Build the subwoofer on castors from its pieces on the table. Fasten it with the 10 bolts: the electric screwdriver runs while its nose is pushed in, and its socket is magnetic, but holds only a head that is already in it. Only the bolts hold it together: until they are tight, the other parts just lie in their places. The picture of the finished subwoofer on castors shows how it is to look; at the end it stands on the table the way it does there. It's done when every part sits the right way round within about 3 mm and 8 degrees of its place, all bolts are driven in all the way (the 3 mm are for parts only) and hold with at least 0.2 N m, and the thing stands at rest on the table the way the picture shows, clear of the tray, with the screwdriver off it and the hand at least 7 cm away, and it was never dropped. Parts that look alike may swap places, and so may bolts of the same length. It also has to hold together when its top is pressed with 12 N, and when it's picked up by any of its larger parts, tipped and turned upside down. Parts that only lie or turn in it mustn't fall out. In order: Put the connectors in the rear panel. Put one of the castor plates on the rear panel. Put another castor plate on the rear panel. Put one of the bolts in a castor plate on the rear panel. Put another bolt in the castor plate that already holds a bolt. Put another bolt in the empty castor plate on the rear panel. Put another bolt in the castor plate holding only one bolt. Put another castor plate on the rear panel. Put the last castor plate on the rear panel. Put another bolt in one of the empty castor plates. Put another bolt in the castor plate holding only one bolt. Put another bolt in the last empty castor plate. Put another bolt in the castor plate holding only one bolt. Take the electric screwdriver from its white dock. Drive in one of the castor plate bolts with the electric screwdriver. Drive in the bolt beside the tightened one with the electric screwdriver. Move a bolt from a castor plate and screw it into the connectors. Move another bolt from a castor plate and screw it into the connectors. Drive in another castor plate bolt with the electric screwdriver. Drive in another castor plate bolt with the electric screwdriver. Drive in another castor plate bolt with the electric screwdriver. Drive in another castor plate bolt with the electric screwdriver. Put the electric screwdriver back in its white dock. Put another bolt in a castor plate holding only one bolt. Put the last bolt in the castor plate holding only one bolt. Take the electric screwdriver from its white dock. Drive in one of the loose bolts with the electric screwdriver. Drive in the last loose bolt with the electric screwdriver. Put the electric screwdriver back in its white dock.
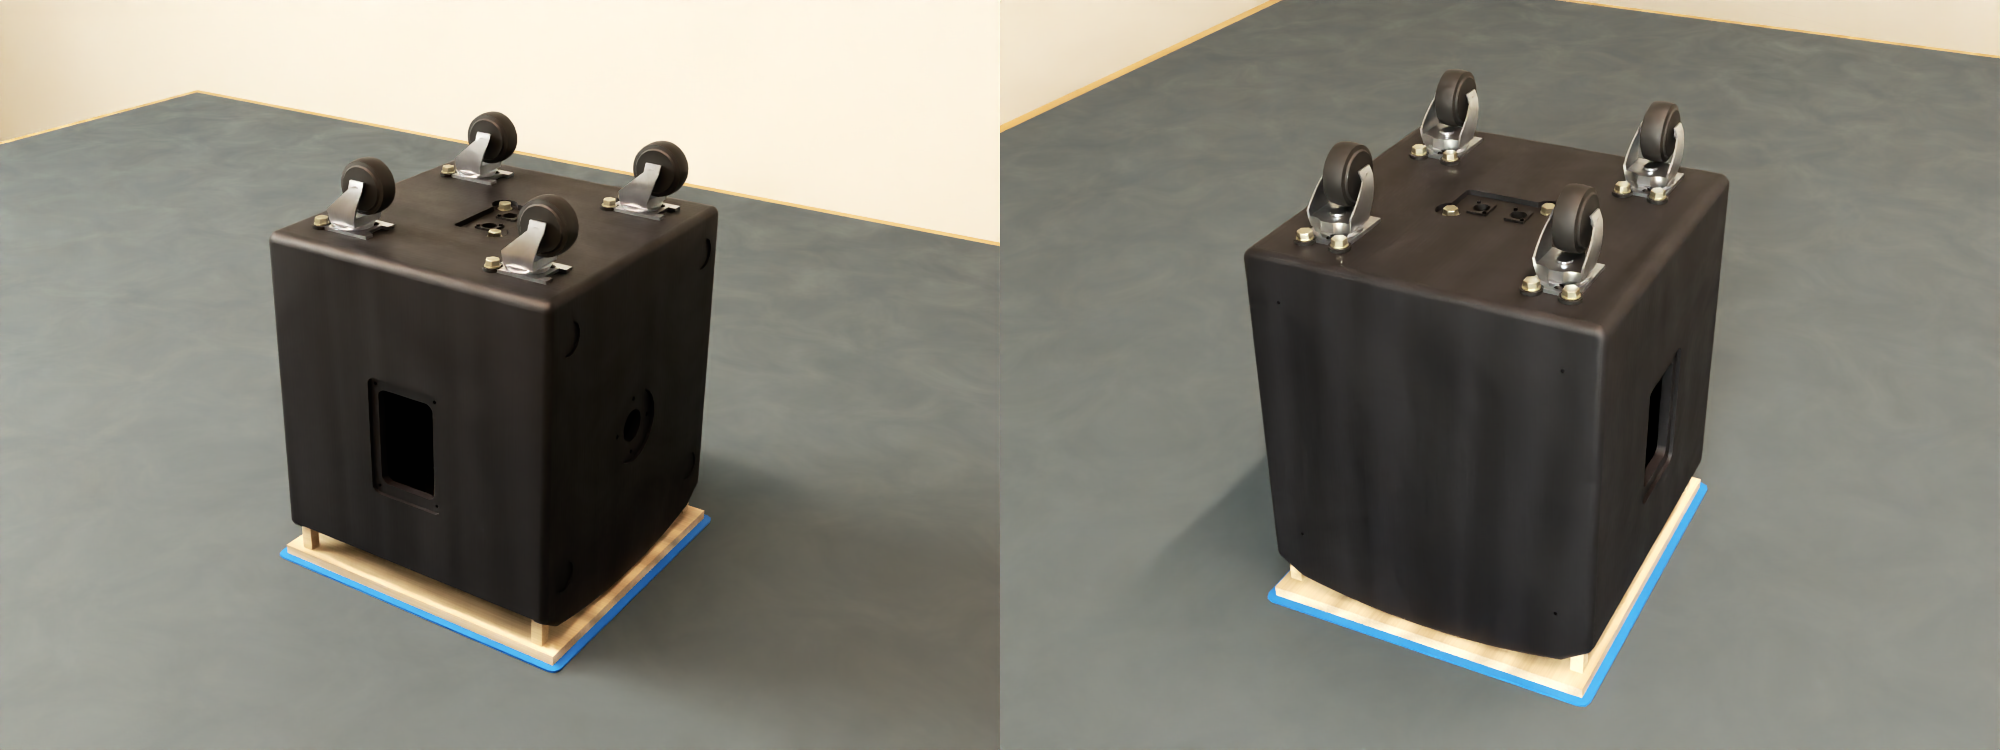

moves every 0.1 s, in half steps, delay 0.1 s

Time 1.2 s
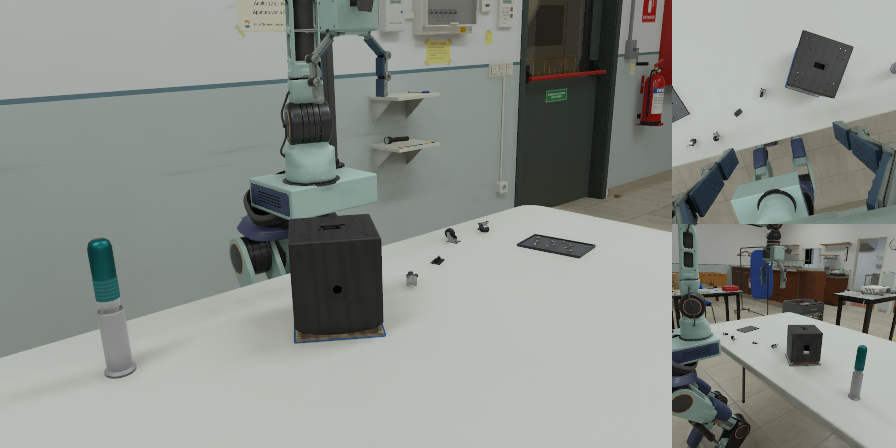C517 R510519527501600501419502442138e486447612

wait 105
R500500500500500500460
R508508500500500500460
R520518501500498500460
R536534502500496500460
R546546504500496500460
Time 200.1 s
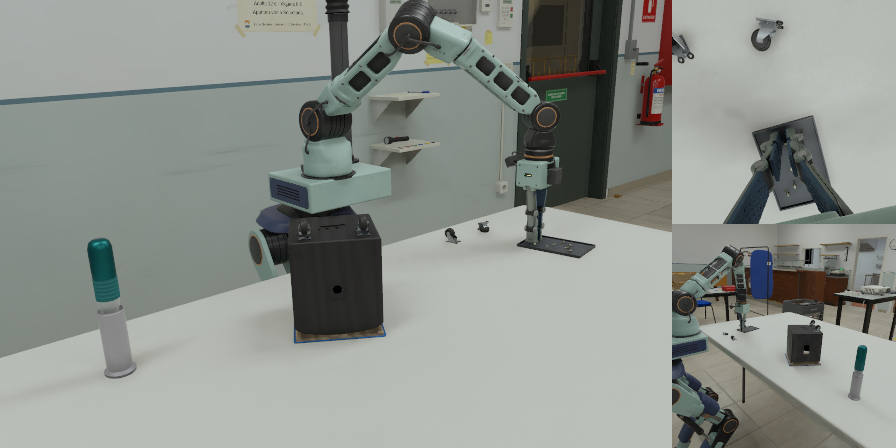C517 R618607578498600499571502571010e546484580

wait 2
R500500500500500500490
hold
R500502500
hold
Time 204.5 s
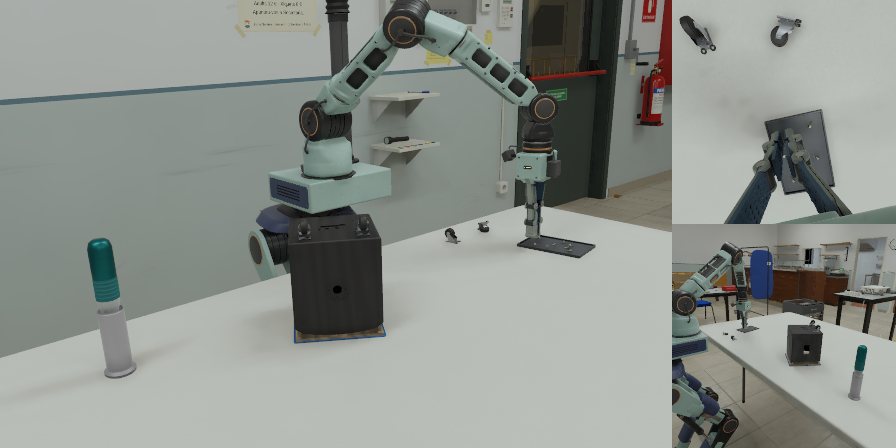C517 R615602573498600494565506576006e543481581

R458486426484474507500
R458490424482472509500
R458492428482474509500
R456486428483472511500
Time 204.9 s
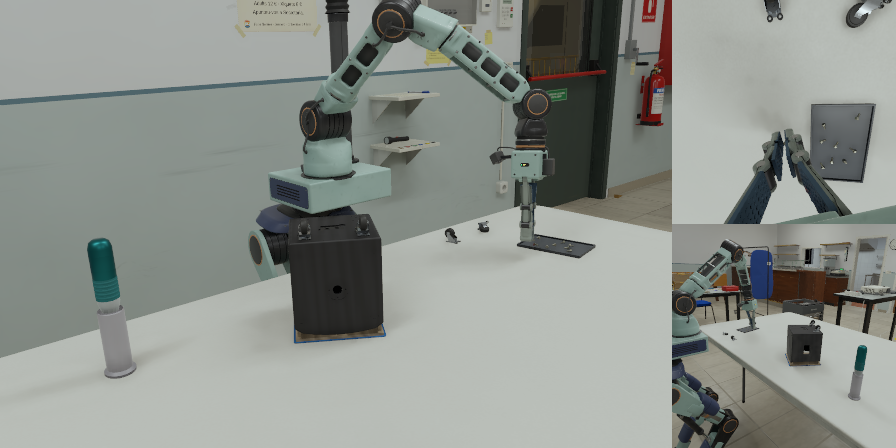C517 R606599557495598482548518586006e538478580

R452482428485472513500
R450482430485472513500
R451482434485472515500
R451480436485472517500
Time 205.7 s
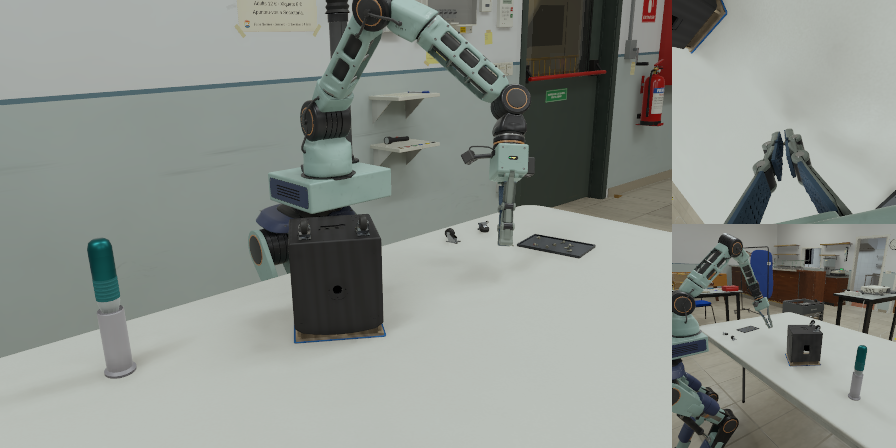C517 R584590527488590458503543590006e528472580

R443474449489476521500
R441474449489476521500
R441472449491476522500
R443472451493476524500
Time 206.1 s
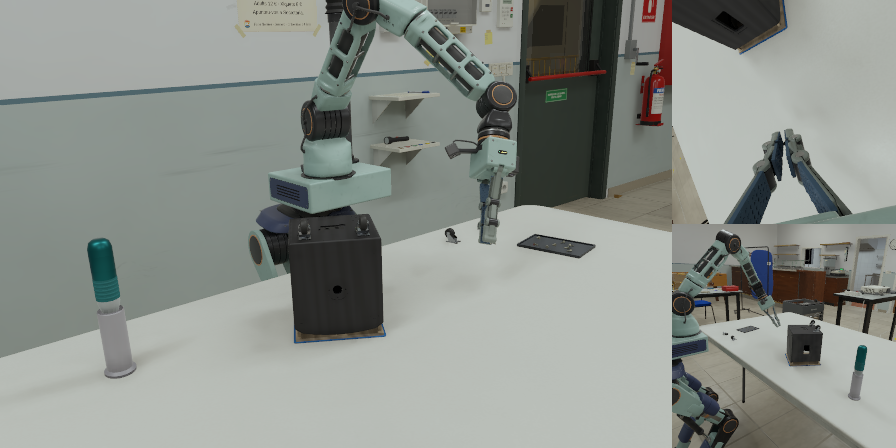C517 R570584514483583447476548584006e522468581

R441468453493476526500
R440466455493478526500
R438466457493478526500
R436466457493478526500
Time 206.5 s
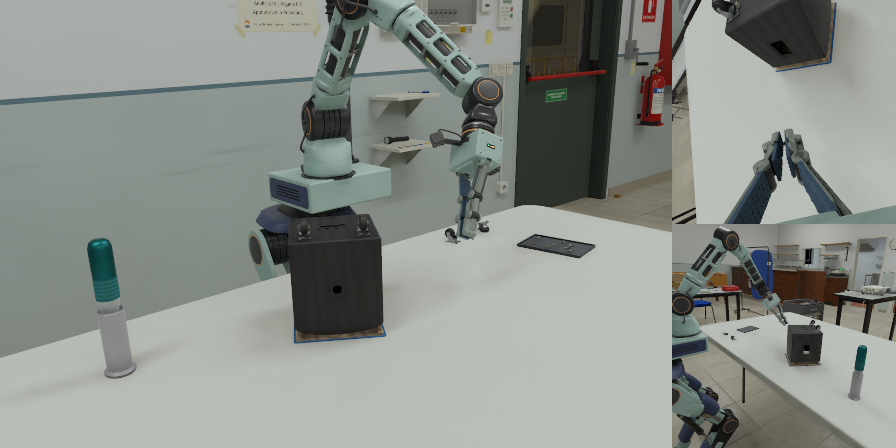C517 R558577505478578441456546577006e519466582

R434464459495478528500
R434464465497480528500
R436464469497480528500
R436464471497480528500
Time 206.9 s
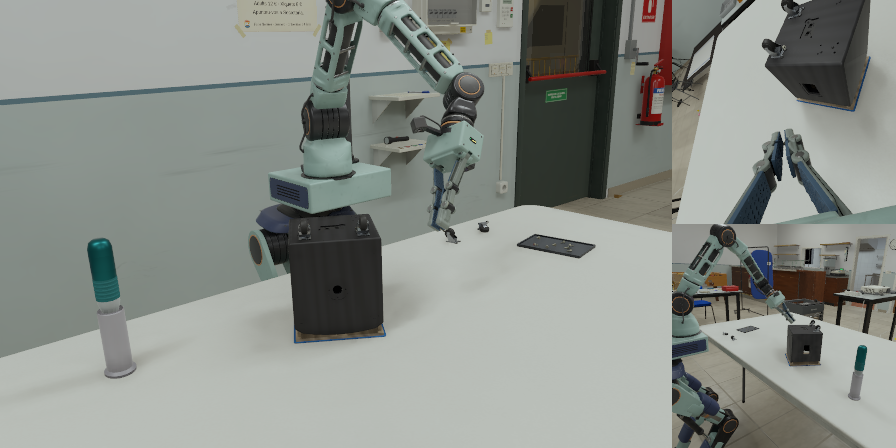C517 R542569496473570434433535565006e513462586

R432464471500482530500
R431464474502484530500
R431466476502484530500
R433466477502484530500
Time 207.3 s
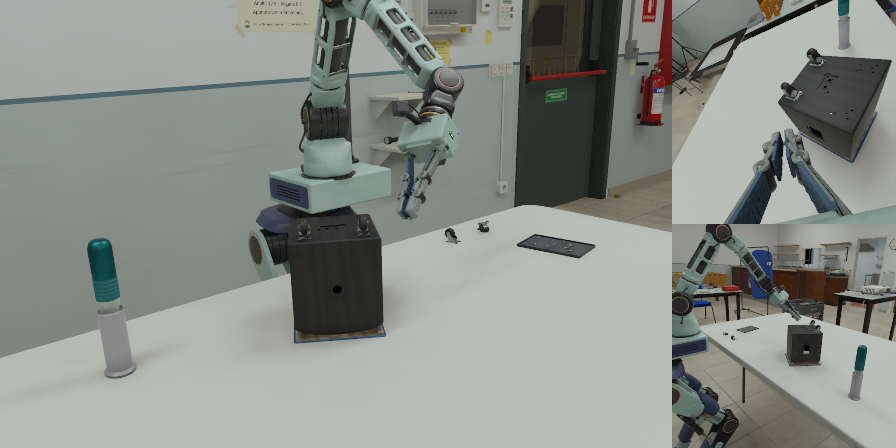C517 R527561489467563430418518555006e508459590

R437466477501486528500
R447476477501490522500
R455488474501492516500
R469502476501494510500
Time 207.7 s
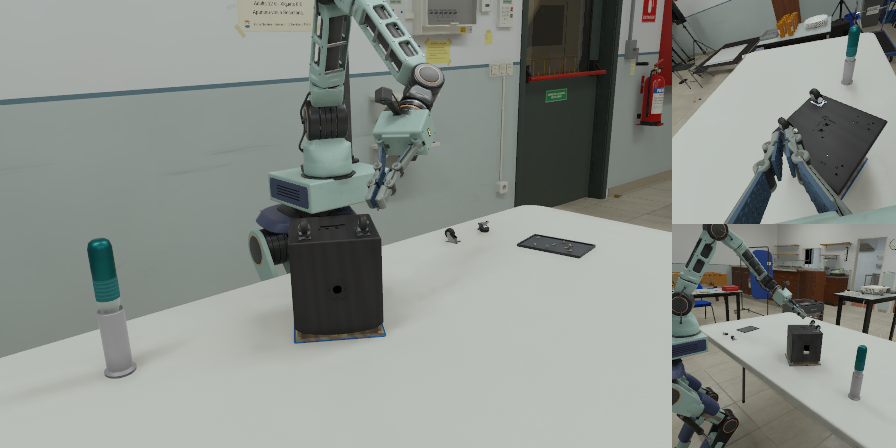C517 R515555484463558428412503547006e505458591

R481508481
R491506490500500502500
hold
R500500500
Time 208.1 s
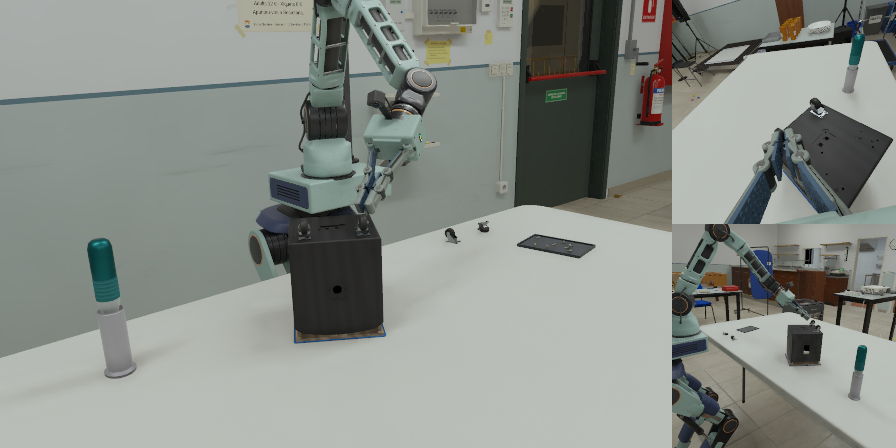C517 R513556481462558427411501547006e505459589

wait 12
R500502500496500502500
R500506498488500507500
R502510498482500509500
R502512498481500511500
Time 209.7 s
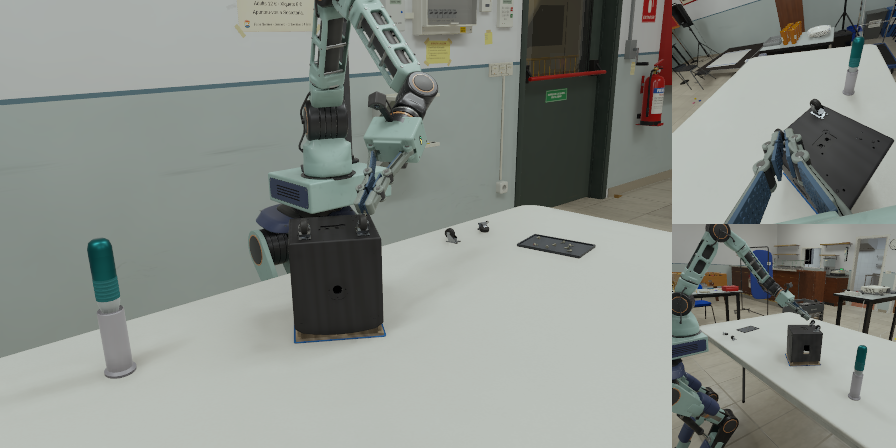C517 R513557481461554425411501546006e506460588

R500512500483500511500
R500510500482500509500
R500508500482500509500
R502510500482500509500
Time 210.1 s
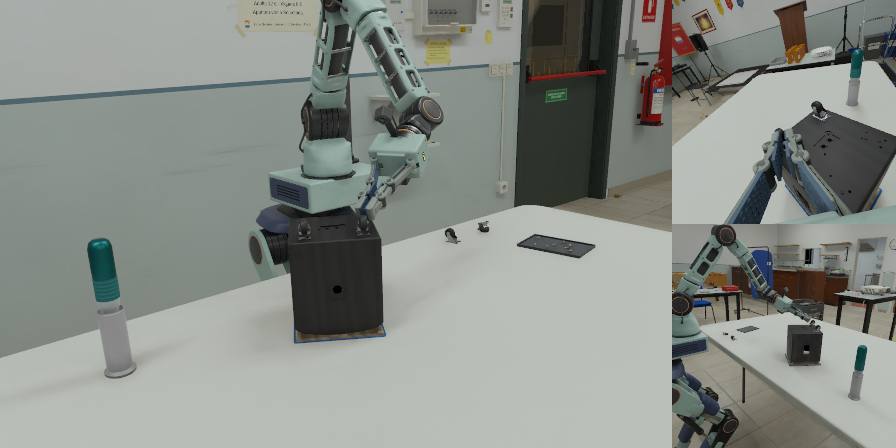C517 R513559481458538418411501546006e511464582

R504510500482500509500
R502510500488500507500
R500512498
R500510500
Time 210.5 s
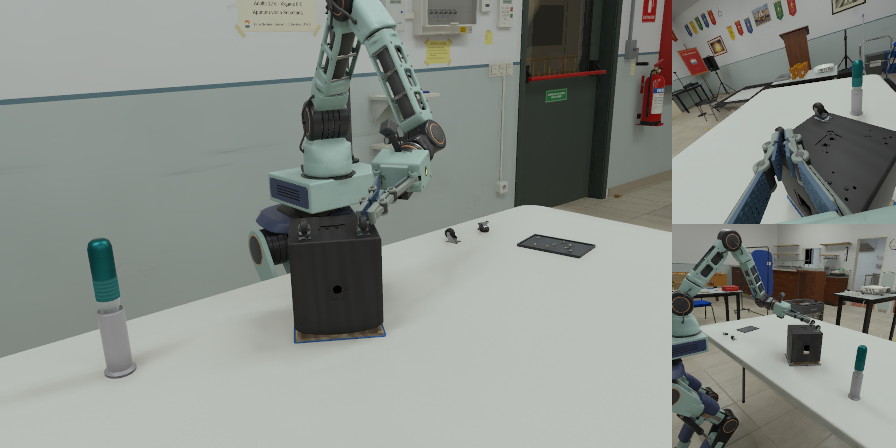C517 R513561481456527414411501546006e515469577

R500506500500500500500
R500504500
Re494504494
R500502500
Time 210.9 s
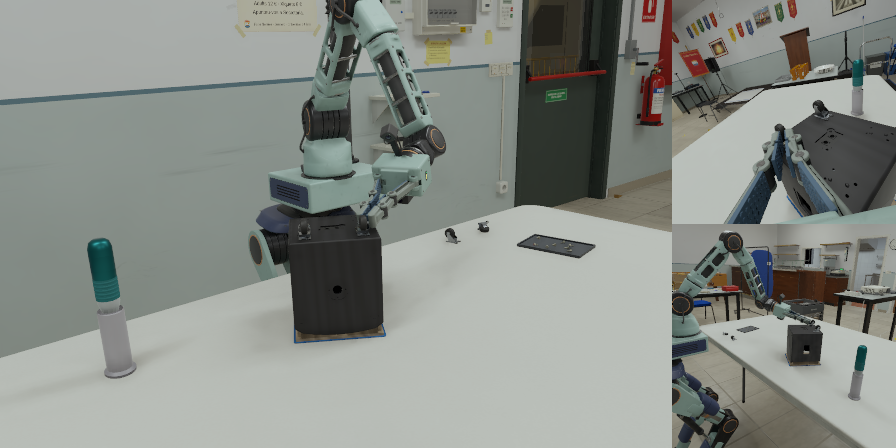C517 R513562481456527414411501546006e515469577

R500504500
hold
R500500500500500500500
hold
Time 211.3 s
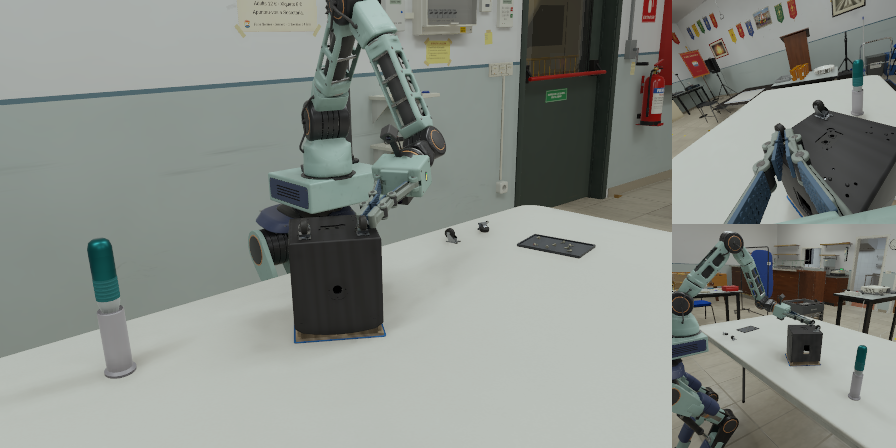C517 R513562481456527414411501546006e515470576

hold
hold
hold
hold
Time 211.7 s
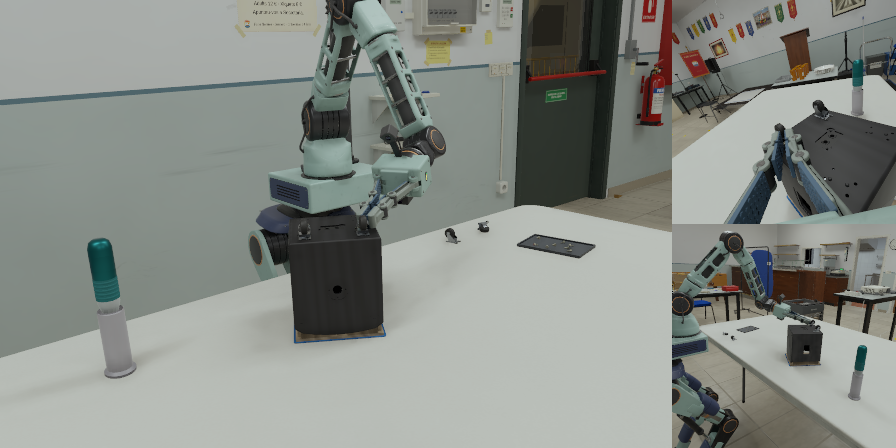C517 R513562481456527414411501546006e515470576

hold
hold
hold
R498500502
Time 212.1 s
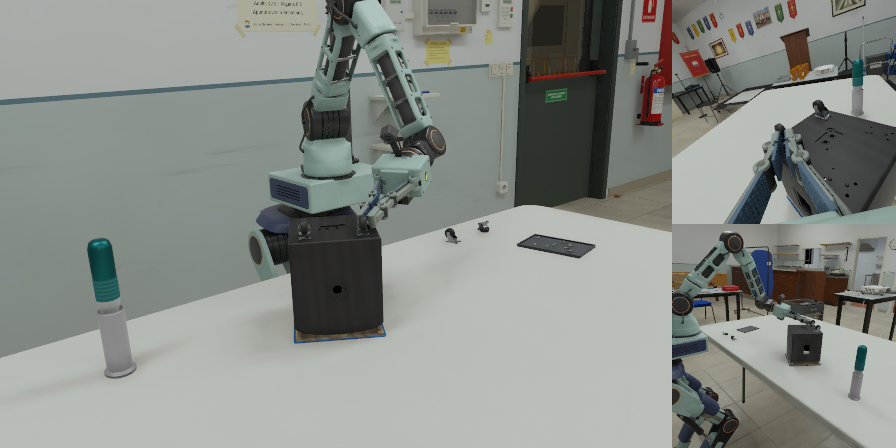C517 R513562481456527414411501546006e515470576

hold
R498502502
R500502502
R502500500
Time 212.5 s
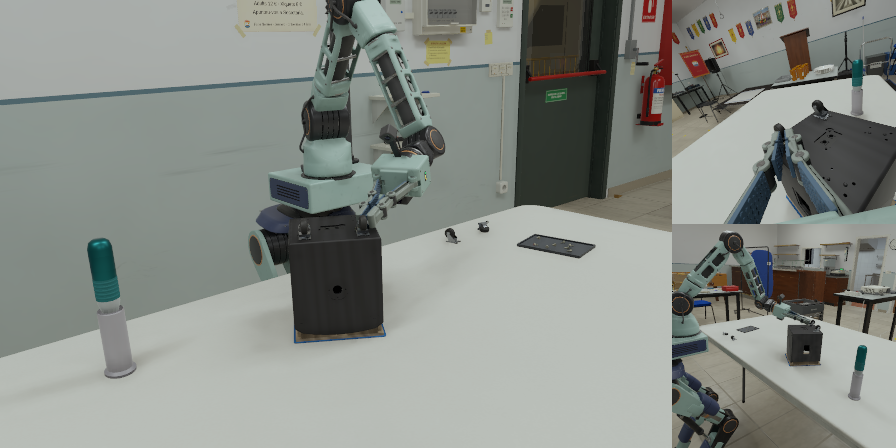C517 R513563481456527414411501546006e514470576

R504500500
R504500498
R502500496
R500500496
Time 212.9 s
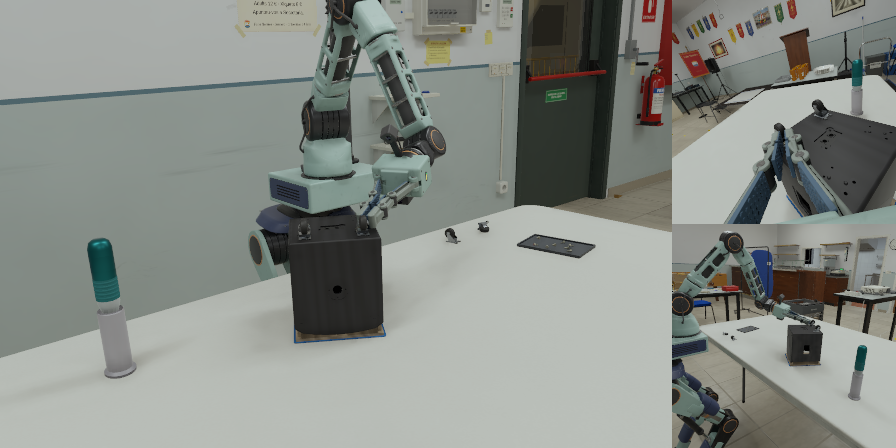C517 R513562481456527414411501546006e515470576

R500502496
R498502496
R496502500
hold
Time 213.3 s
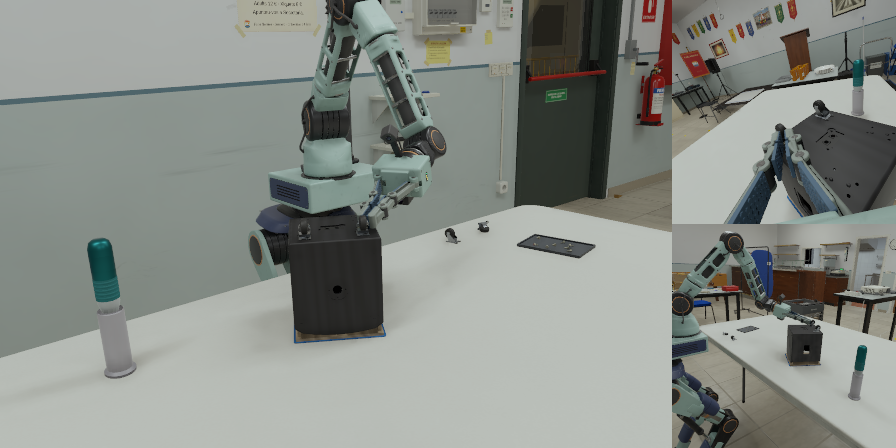C517 R513562480456527414411501546006e515470576

R496502502
R498502502
R500502500
R500504500
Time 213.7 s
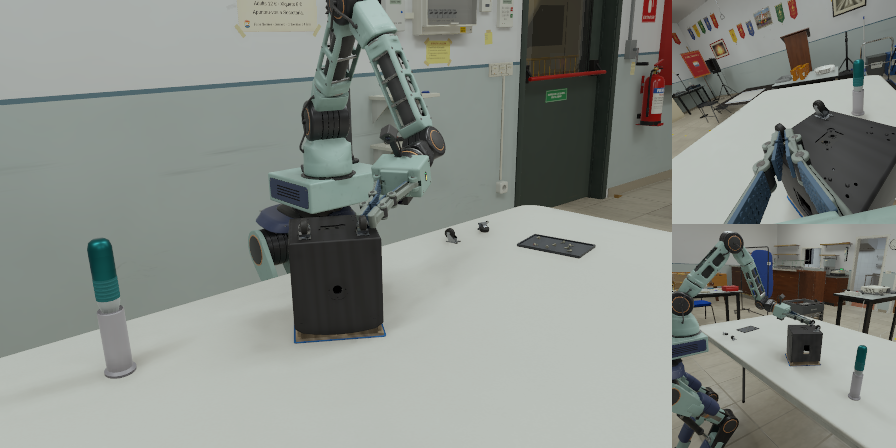C517 R513562481456527414411501546006e515470576

hold
R500506500
R500508500
R500500500
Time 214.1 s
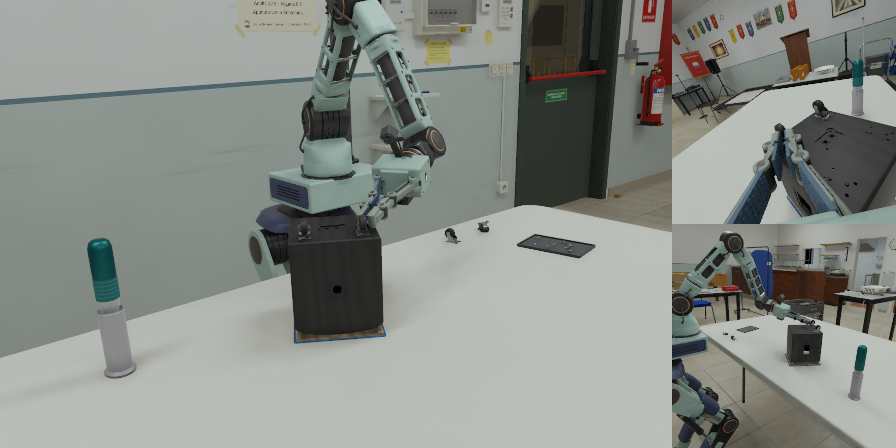C517 R513562481456526414411501546006e515470576

hold
hold
hold
hold
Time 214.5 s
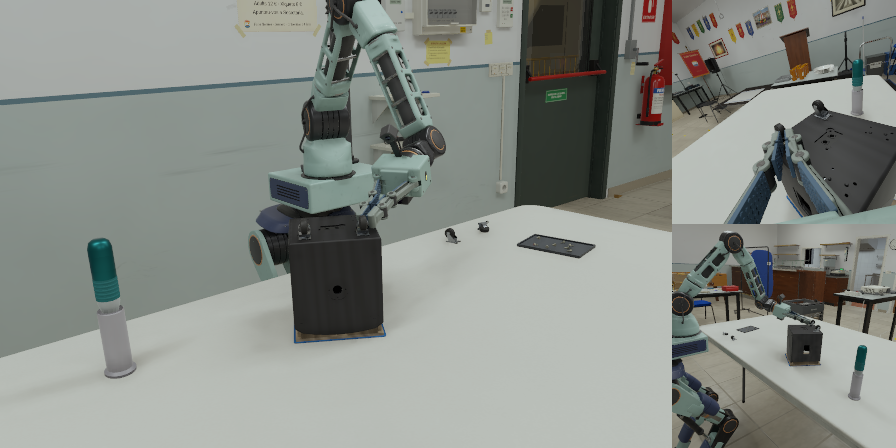C517 R513562481456527414411501546006e515470576

hold
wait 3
R502502502
R500502502
R498502500
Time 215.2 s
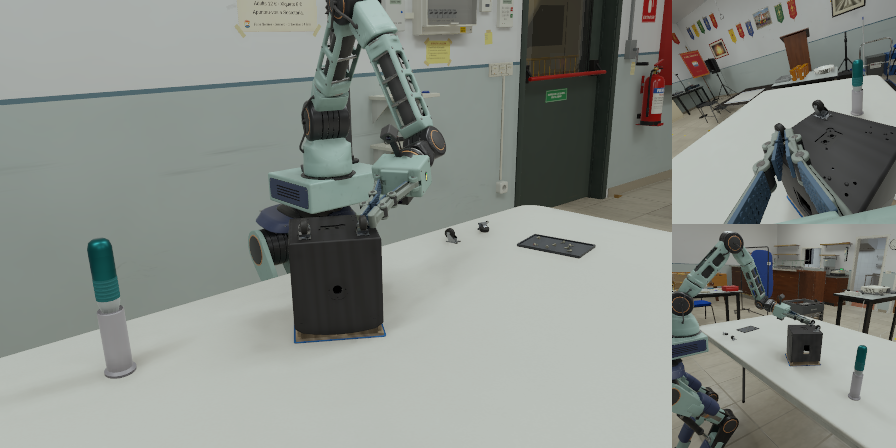C517 R513562481456526414411501546006e515470576

R496502498
hold
R500502496
R500502494
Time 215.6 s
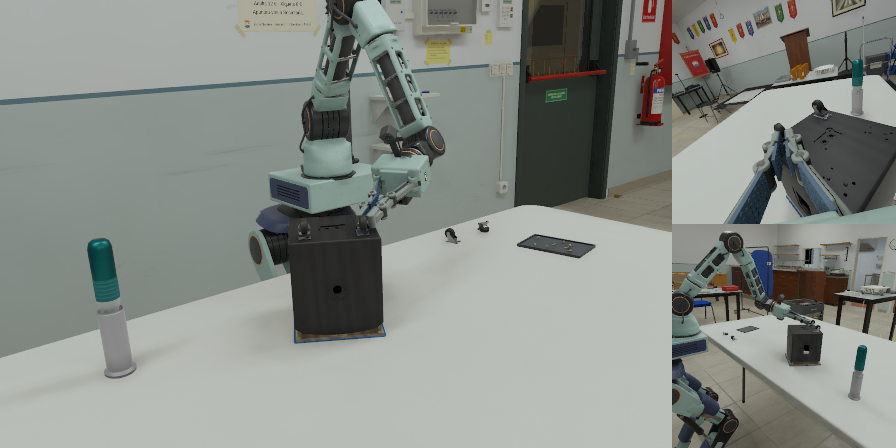C517 R513563481456527414411501546006e515470576

R502502494
R500502498
R500502498
hold
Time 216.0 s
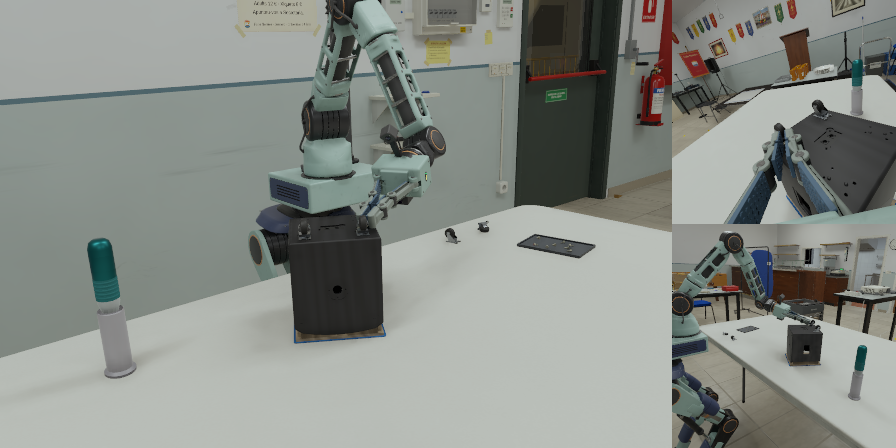C517 R513563481456527414411501546006e515470576

hold
hold
hold
hold
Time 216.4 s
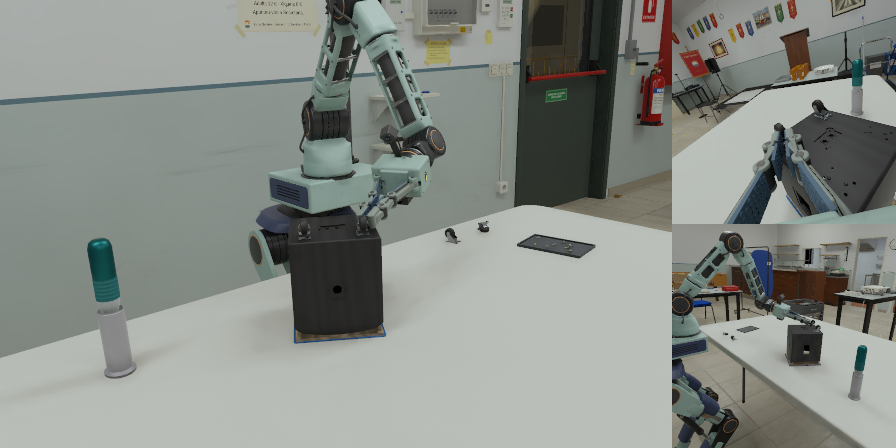C517 R513563481456527414411501546006e515470576

R500502496
R502502494
hold
R502504494
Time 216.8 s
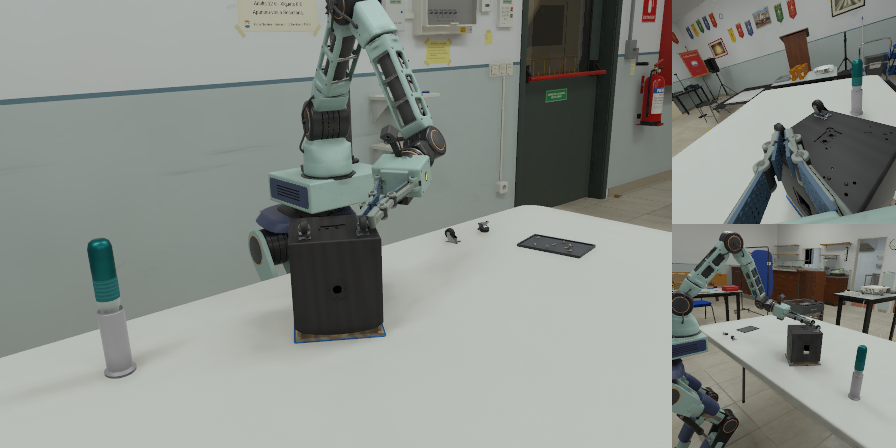C517 R513563481456527415411501546006e515470576

R500502496
hold
hold
hold
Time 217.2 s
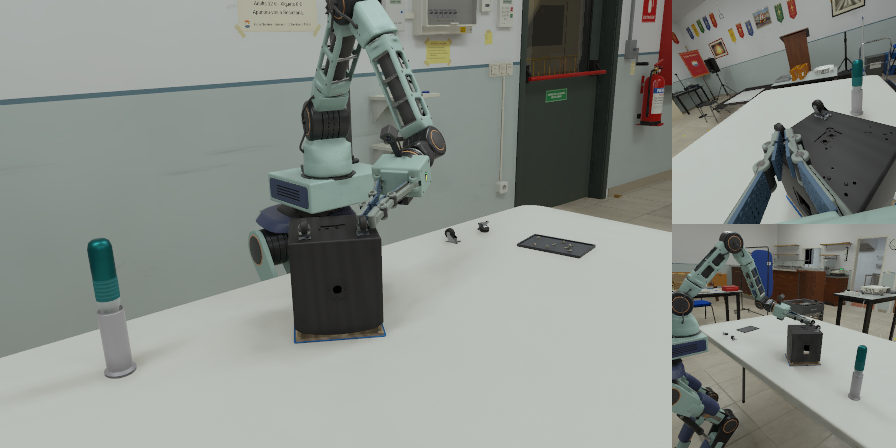C517 R513563481456527414411501546006e515470576

hold
hold
hold
hold
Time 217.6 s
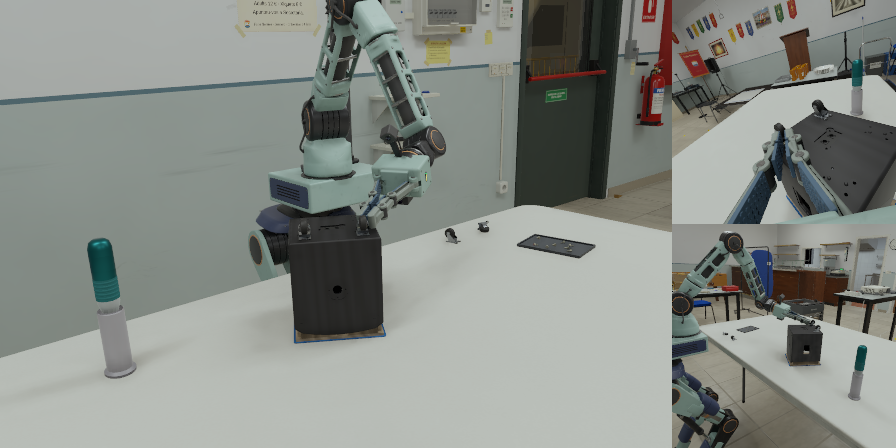C517 R513563481456527414411501546006e515470576

R502500494
R502500492
hold
R502502498
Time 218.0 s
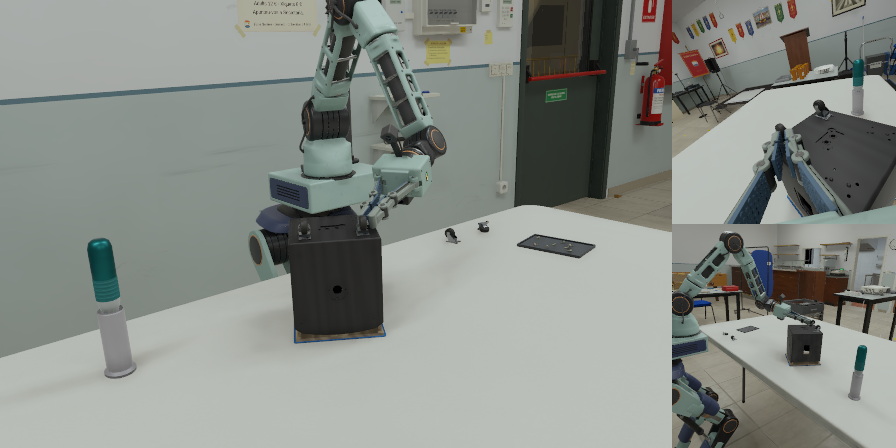C517 R513562480456527414411501546006e515470576

R502502500
hold
hold
hold
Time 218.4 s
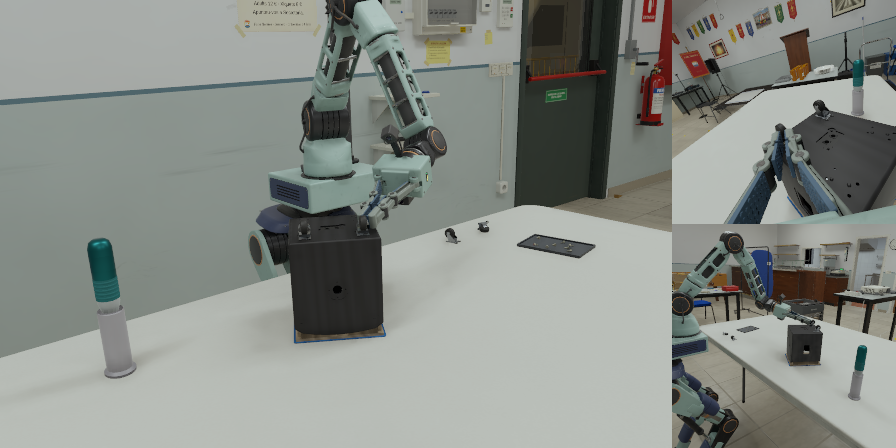C517 R514562480456526414411501546006e515470576

hold
hold
hold
hold
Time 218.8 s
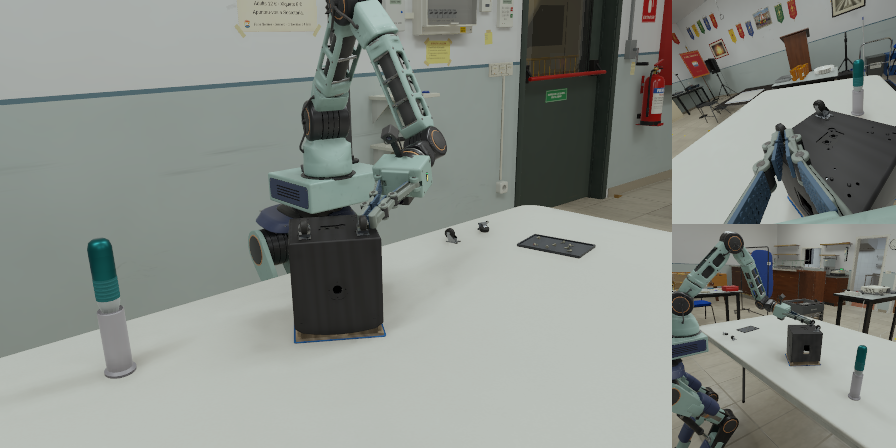C517 R514562480456527414411501546006e515470576

hold
R500500500
R500500502
R498502504
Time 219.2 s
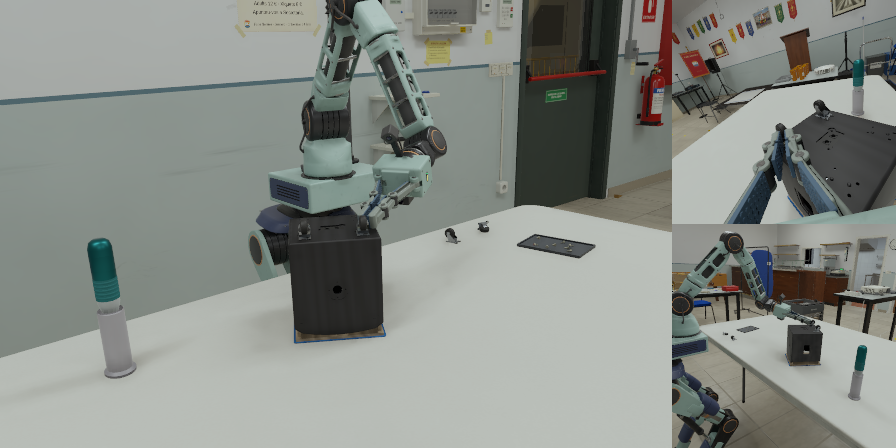C517 R514562480456527414411501546006e515470576

R496502504
R498504502
hold
R502502500
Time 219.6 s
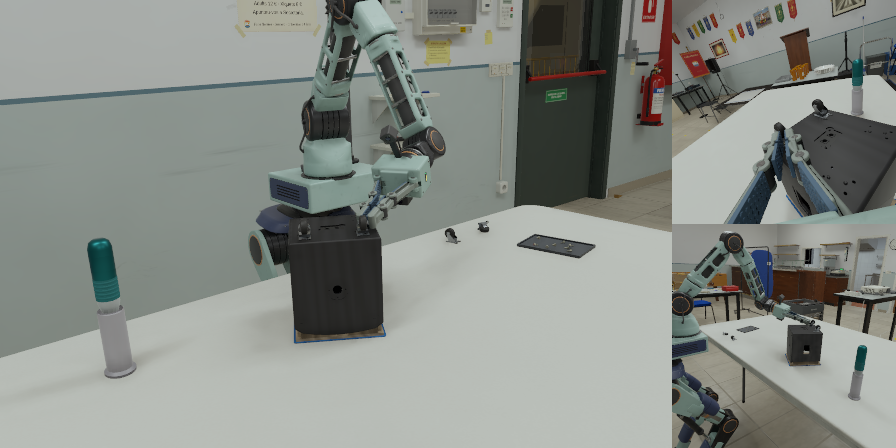C517 R513563481456527414411501546006e515470576

hold
R504500498
hold
R502500496
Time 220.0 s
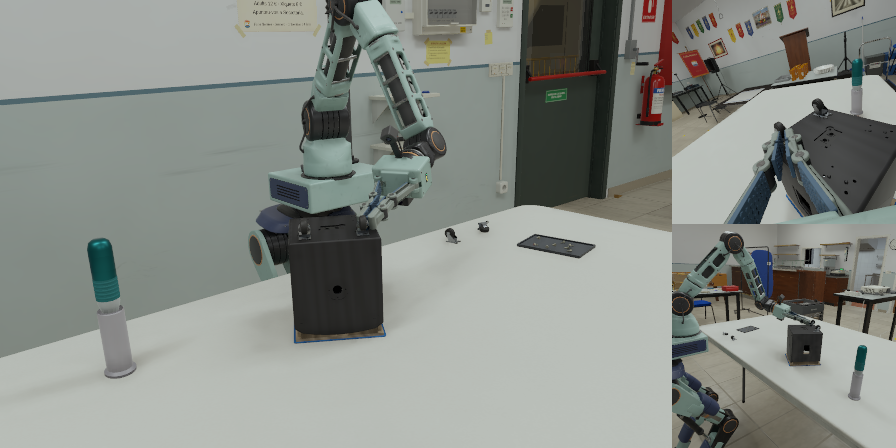C517 R513563481455527415411501546006e515470576

hold
R500500500500500500500
R500500498
hold
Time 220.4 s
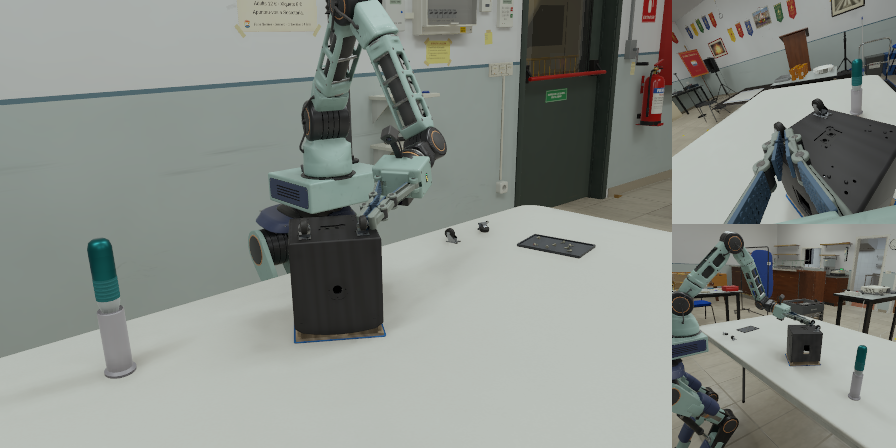C517 R513563481455527415411500546006e515470576

hold
hold
hold
hold
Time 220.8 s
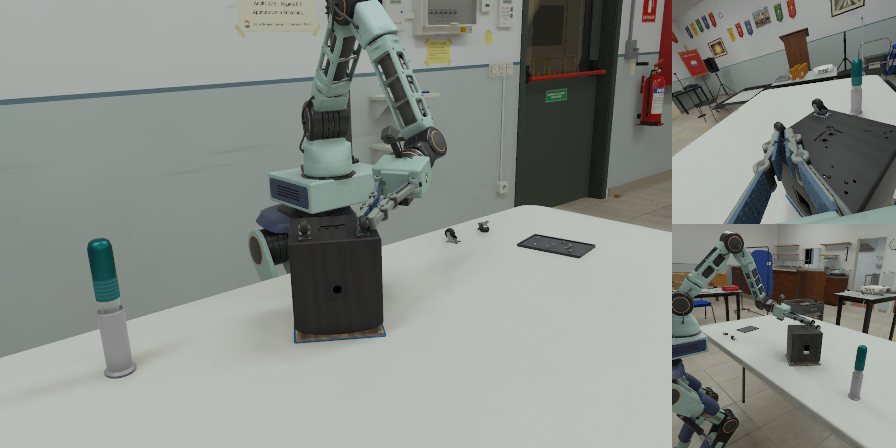C517 R513563481455527415411500546006e515470576

hold
R502498496
hold
R500500496
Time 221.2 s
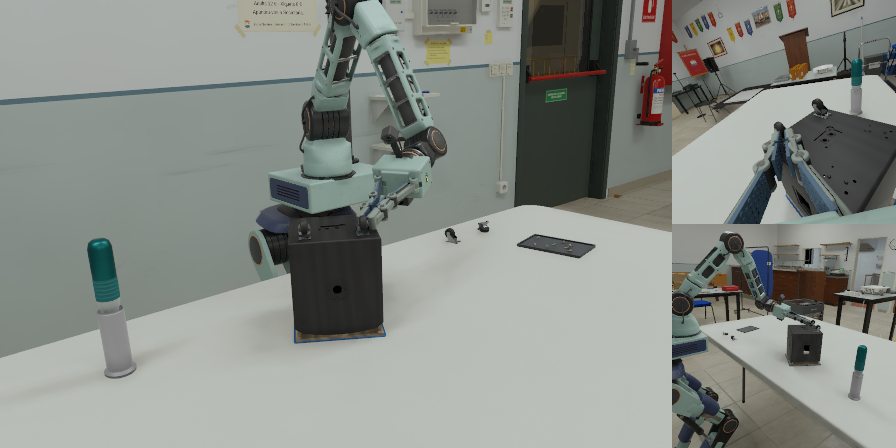C517 R513563481455527415412500547006e515470576

R500502496
R500504496
hold
R500506496
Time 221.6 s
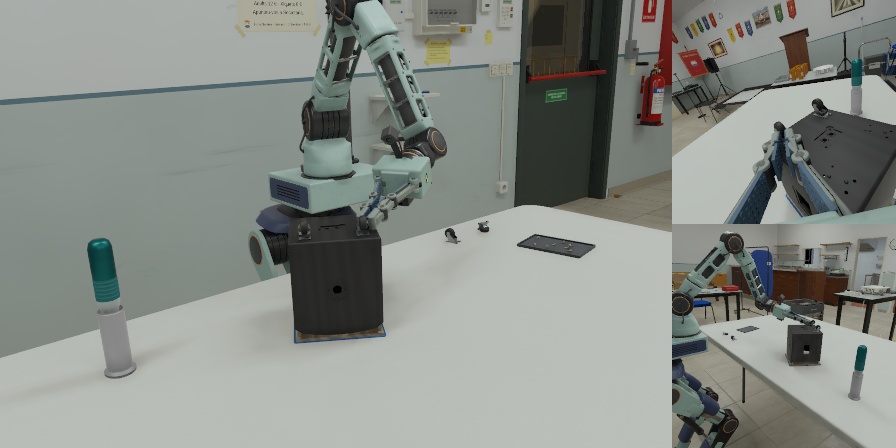C517 R513563481455527415411500546006e515470576

R502506496
R500502498
hold
hold
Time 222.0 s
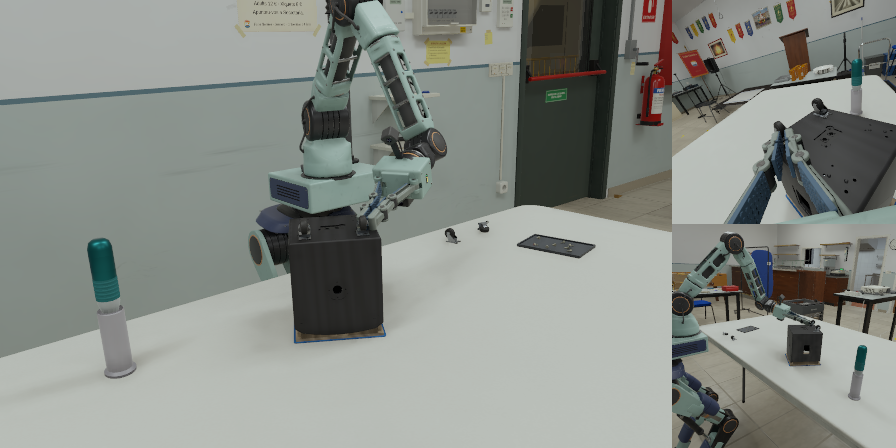C517 R513563481455527415411500546006e516470576

hold
hold
hold
hold
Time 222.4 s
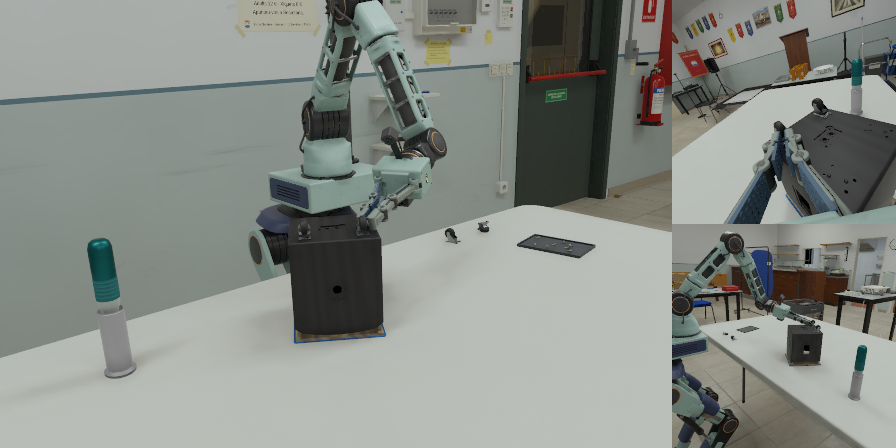C517 R513563481455527415411500546006e515470576

hold
R500502496500500500515
R500502496500498500504
hold
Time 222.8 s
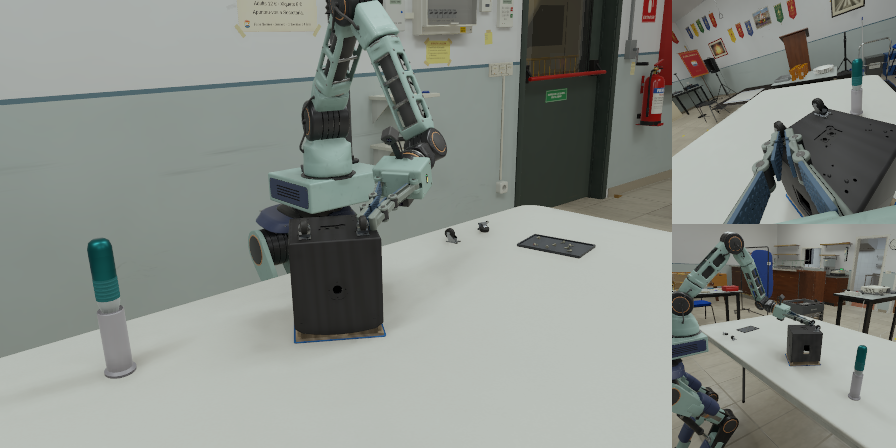C517 R514563481456527414411500546014e515470576

hold
R500500500
hold
hold
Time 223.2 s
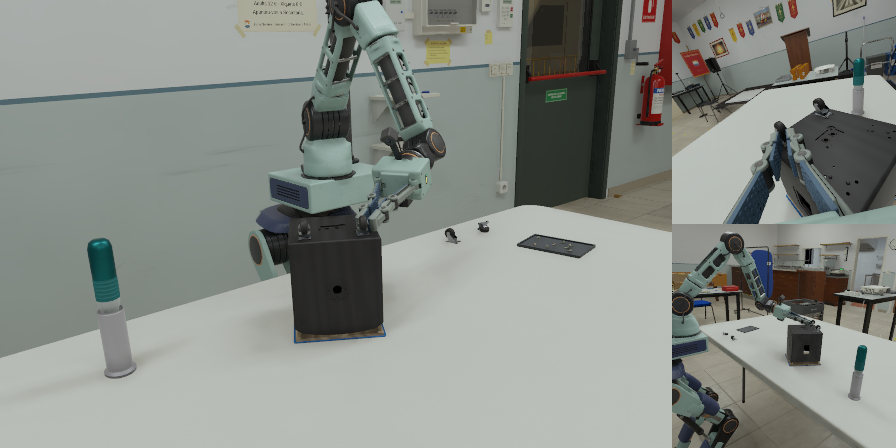C517 R513564480456527414411500546010e515470576

hold
hold
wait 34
R502494502
R505480510
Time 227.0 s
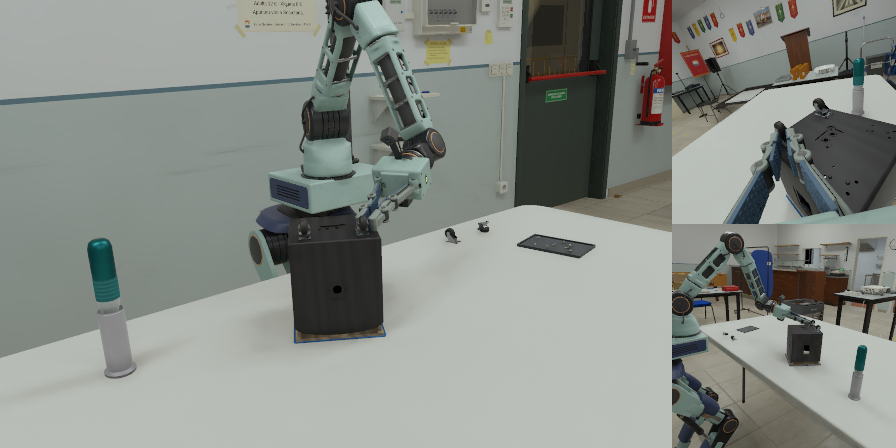C517 R513563480456527414411500546010e515470576

R515470517500498496500
R533470524500492492500
R553480527501484486500
R571498526503478480500
